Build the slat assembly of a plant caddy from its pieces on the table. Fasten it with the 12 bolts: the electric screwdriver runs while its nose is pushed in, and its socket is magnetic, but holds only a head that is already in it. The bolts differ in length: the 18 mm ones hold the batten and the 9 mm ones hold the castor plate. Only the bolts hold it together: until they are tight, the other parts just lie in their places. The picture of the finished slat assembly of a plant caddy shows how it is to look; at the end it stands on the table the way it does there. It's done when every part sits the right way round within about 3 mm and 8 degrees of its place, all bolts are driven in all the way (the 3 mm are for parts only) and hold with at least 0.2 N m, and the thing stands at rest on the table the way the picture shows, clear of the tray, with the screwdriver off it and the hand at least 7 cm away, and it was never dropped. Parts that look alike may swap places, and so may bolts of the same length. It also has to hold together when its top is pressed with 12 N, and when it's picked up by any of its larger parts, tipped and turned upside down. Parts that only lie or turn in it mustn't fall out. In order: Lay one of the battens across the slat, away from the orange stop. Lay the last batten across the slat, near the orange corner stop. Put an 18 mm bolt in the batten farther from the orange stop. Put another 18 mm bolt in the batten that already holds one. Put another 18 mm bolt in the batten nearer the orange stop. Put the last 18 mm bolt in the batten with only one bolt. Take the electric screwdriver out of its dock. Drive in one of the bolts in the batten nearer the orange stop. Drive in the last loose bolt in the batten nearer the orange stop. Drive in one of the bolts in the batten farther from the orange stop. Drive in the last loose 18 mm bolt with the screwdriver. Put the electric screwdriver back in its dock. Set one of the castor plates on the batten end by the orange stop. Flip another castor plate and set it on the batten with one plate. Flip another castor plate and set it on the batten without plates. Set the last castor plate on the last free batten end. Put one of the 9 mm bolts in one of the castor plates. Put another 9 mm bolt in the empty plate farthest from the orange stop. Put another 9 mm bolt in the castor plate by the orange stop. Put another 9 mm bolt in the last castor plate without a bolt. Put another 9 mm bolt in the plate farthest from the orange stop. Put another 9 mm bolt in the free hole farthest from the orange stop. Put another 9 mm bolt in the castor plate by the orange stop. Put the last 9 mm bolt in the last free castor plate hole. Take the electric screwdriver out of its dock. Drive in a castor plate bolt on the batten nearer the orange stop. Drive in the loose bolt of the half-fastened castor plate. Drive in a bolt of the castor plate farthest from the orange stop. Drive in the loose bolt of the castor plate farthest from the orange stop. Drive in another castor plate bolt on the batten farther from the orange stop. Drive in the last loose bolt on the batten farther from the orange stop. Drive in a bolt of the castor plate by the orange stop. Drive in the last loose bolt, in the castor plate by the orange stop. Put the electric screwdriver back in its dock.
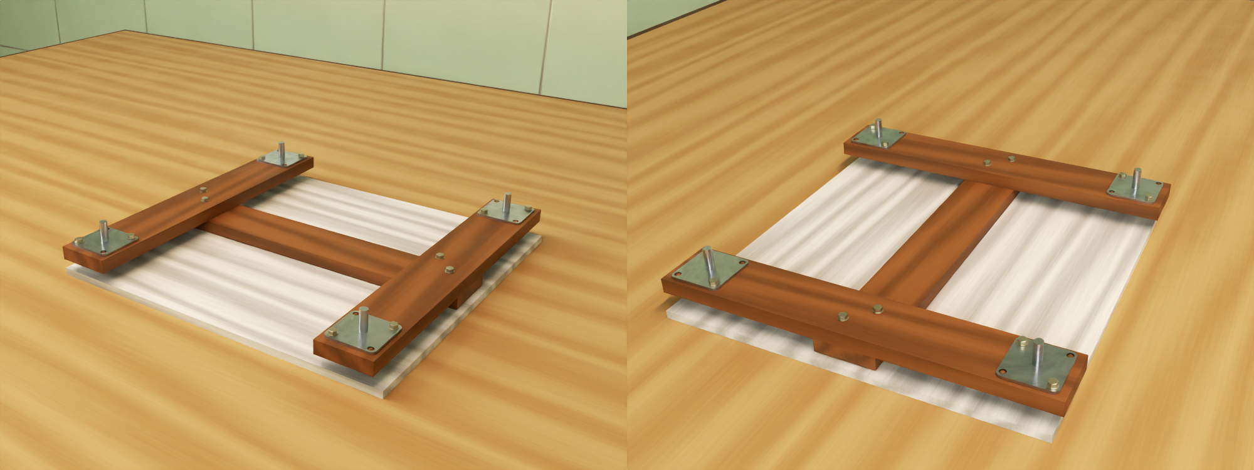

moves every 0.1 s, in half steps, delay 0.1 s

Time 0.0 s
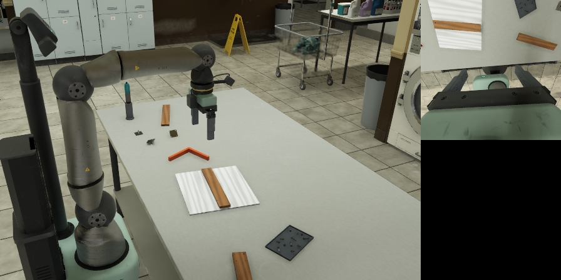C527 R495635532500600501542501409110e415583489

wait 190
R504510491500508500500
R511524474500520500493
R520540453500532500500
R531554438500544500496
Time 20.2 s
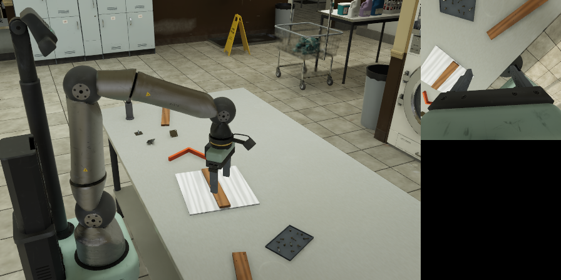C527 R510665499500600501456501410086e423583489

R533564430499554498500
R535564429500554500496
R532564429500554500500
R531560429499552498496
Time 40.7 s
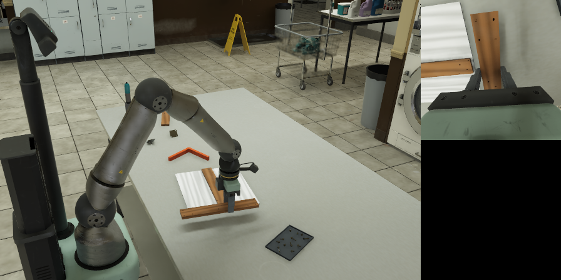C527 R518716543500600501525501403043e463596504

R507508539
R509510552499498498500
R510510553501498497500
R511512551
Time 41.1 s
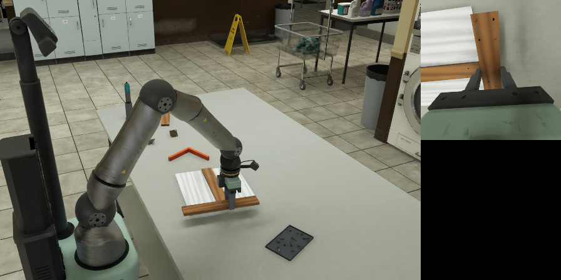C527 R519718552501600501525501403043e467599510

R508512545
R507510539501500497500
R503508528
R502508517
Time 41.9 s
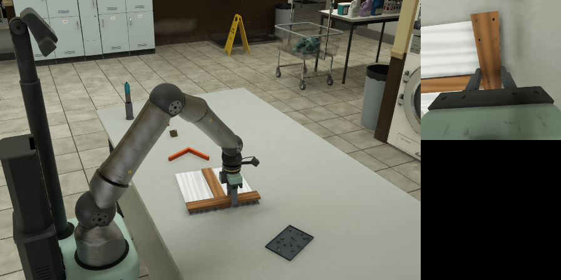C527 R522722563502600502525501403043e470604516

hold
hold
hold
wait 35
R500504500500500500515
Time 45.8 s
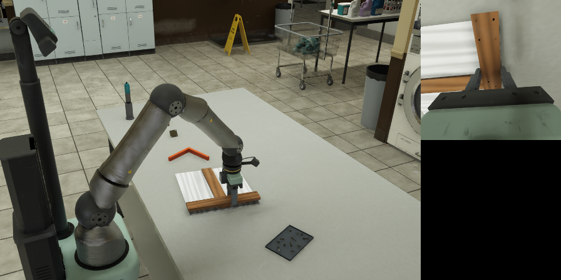C527 R522722563502600501525501403043e471604516

hold
hold
hold
hold
hold
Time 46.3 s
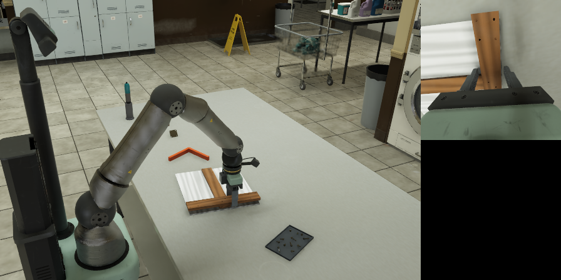C527 R522722563502600501525501403058e471604516

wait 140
R500494500
R501476502500498500500
R499454507500494500500
R496430518500484500500
R491420534500472500505
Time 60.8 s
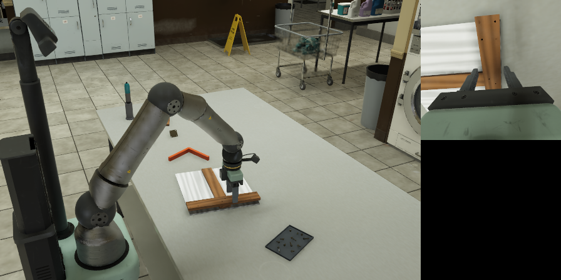C527 R521715564502600501529501404058e467601514

R483434561500458500500
R475460586499446503500
R472482596499444503500
R469494600498444501500e522530538
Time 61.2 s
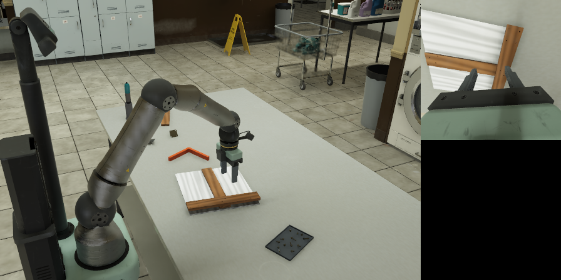C527 R517702580500600502560501420063e466602518

R469496600500444500500
R470496602500444500503
R467496601500442500500
R467498601500444500500
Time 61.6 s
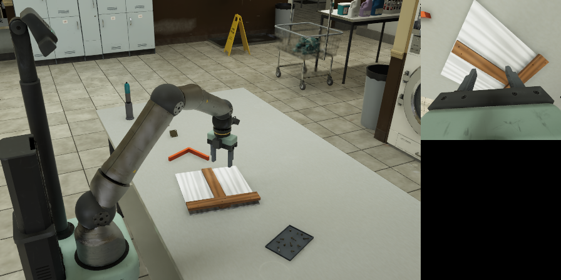C527 R511701599500600501586501449066e470608526

R472498596500448500500
R474498591500450500503
R478500577500458500500
R483500559500468500500
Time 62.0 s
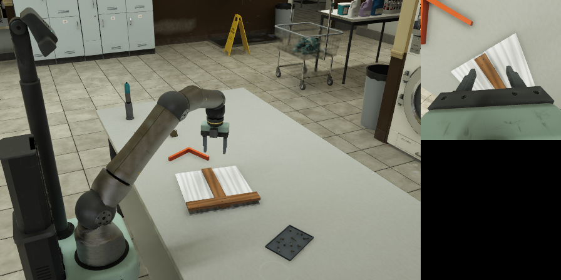C527 R505701621499600500599501488069e472619540

R489500540500478500500
R494500523500486500500
R497500511
hold
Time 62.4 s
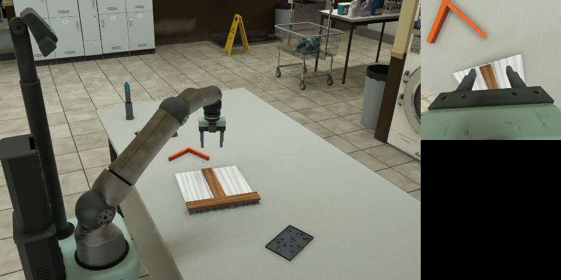C527 R502701631499600499600501507069e472626547

R500500500
hold
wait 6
B500503500
B500509500
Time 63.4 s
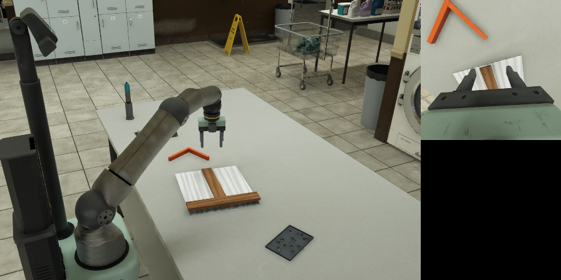C527 R502701631499600500600501507069e471626548

B500517500
B500524500
B500530500
B500536500
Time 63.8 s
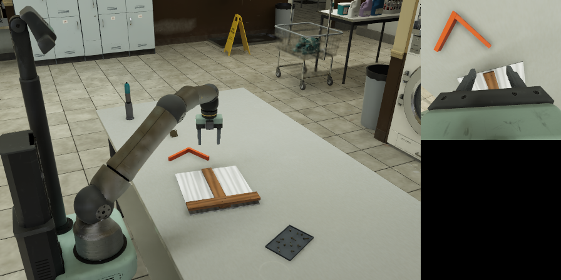C527 R498701639499600500600501507069e469626554

B500542500
B500547499
B500552499
B500557500
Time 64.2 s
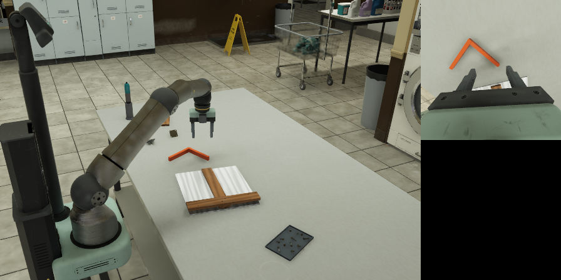C527 R490701656499600500600501507069e461626570

B500561500
B500564500
B499566500
B499568499
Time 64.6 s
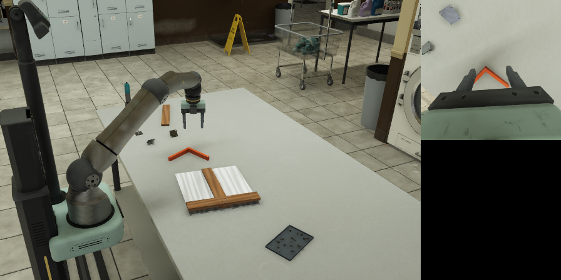C527 R477701685499600500600501507069e446626601

B500570499
B500570500
B500570500
B500569499
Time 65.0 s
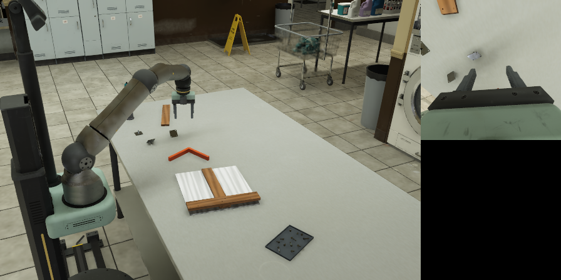C527 R464701713499600500600501507069e433626630

B500567499
B499565500
B499562500
B500558500
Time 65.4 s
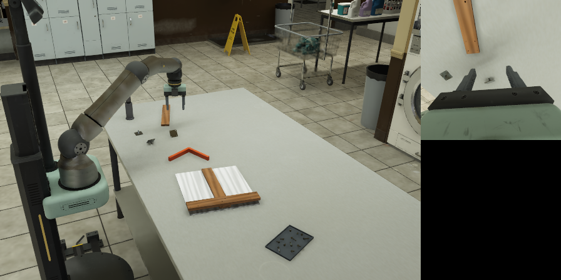C527 R451701740499600500600501507069e421626657

B500554500
B500550500
B500544499
B500538499
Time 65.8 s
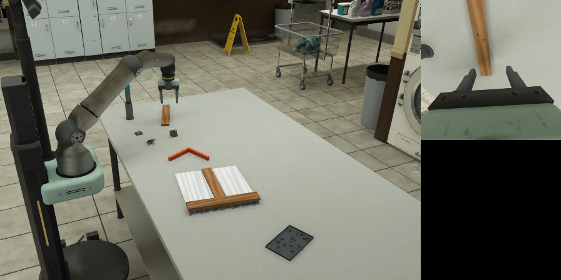C527 R442701760499600499600501507069e412626677

B499532500
B499526500
R500498500 B501519500
B501513500
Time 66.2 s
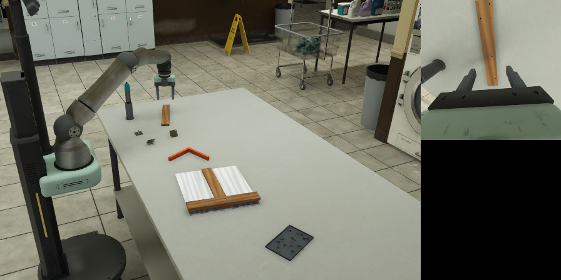C527 R437701771499600499600501507069e407626688

hold
hold
hold
hold
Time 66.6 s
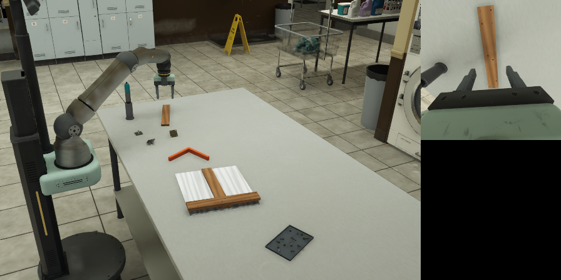C527 R437701772499600500600501507069e406626689

hold
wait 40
R500502500500500500503
R500518500
R499538503500500500490
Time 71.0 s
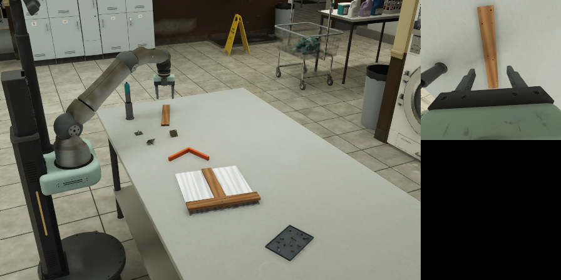C527 R437701773499600500600501507072e406626689

R498558501
R499570498500498500488
R500566500
R499552503
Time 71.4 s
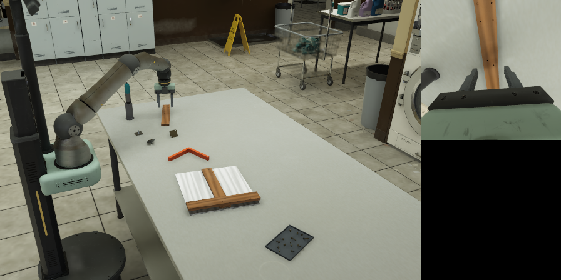C527 R437715773499600499600501508060e408630691

R498542501
R500536500
R500530500
R498522501
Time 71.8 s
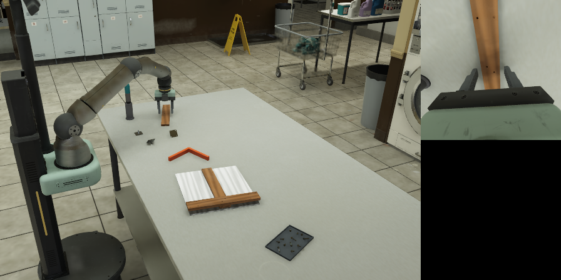C527 R436724773499600499600501508060e409634692

R498512501
R500504500
hold
R500500500500500500460
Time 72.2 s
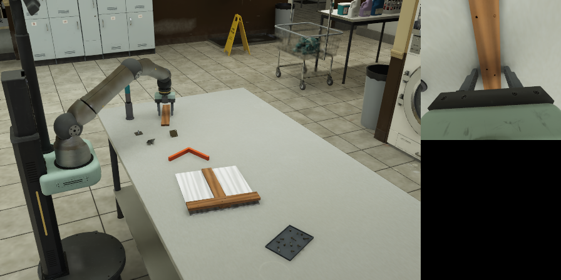C527 R436726773499600499600501508060e409635693

R500500500500500500460
R500500500500500500460
R500500500500500500490
R500500500500500500490
R500500500500500500490
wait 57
R501484497500504500500
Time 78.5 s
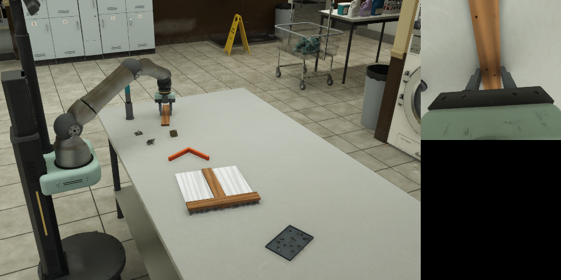C527 R436726773499600500600501508043e409635693

R502462495500508500500
R507436483502514499500
R514418467500522500500
R527426445500528500500
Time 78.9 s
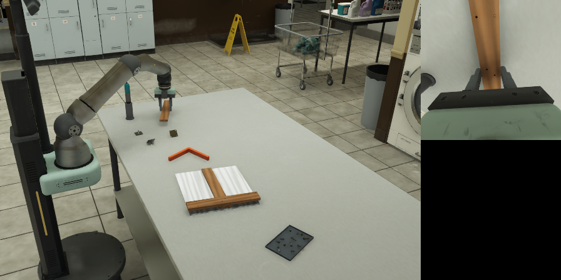C527 R438713769499600500600501496043e408627688

R537456424500528500500
R540478409498526501500
R540490404498526501500e508458434
R539498402500526500500
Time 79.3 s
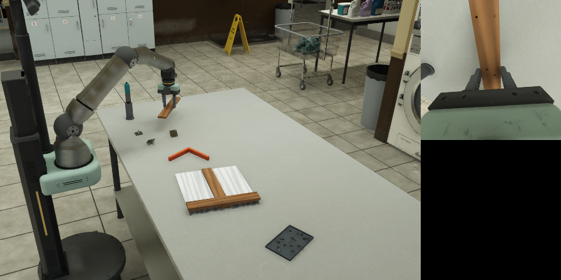C527 R445707753499600500598501478043e408618678

R540500400500524500500
R540500400500524500500
R542502401500526500500
R541500399498526501500
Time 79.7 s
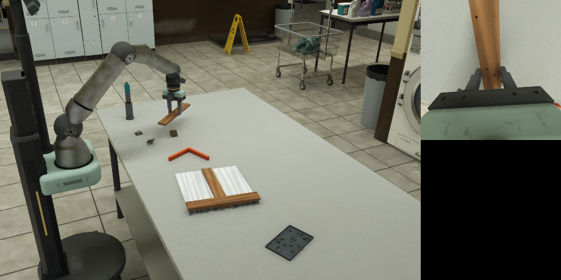C527 R454707730500600501591501459043e408609664

R539498398498524501500
R538496401500524500500
R541496402500526500500
R540498404500526500500
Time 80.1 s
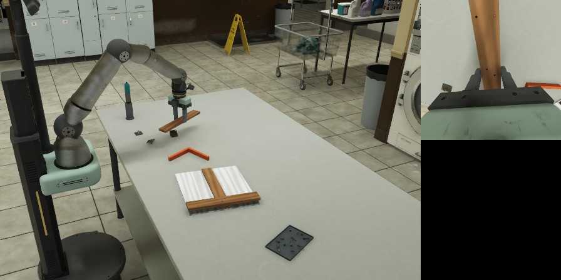C527 R464707705500600501580501440043e407603651

R537500403498524501500
R536498402498524501500
R540500400500524500500
R541500402500526500500e506498456
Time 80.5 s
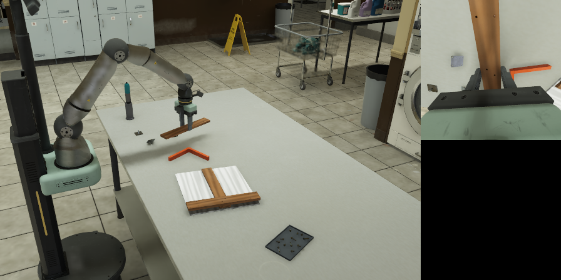C527 R473707683499600501567501426043e407601642

R542500403499526498500
R542502403499524498500
R543502405500524500500
R543502405500524500500
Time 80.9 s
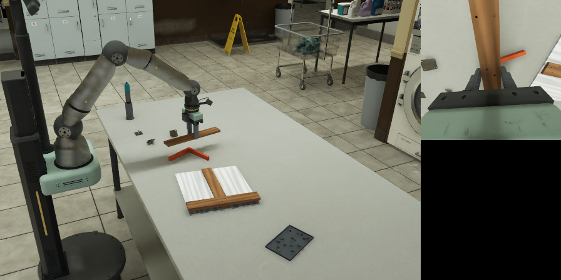C527 R481707664500600501553501415043e408602635

R542502403500524500500
R535506412500524500500
R529514426500520500500
R519524447499516498500
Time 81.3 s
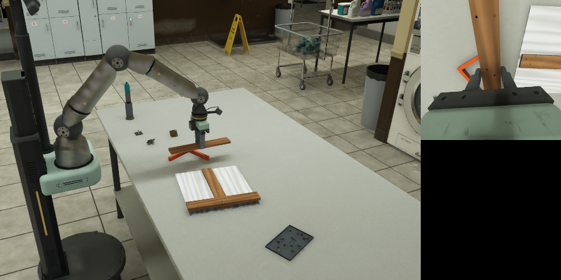C527 R490709642500600501535501406043e413605627

R515532465499514498500
R509532479500512500500
R505526488500508500500
R500514496
